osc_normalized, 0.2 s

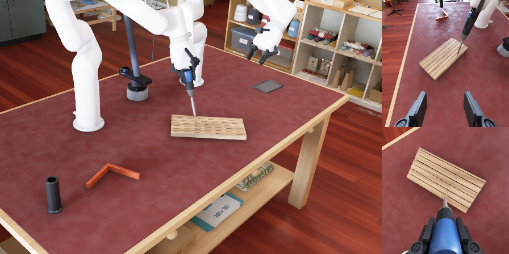R 314 -15 216, 25 13 -96, -31 -93 -21, 35. L 445 283 267, -6 -70 -71, -100 9 0, 60. Camera 1329 -1255 915, -53 68 -51, 76 65 8

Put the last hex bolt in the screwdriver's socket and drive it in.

[0.067, 0.066, 0.010, -0.086, 0.093, 0.001, 0.98, 0.000, -0.001, 0.000, 0.000, 0.000, 0.000, -0.36]
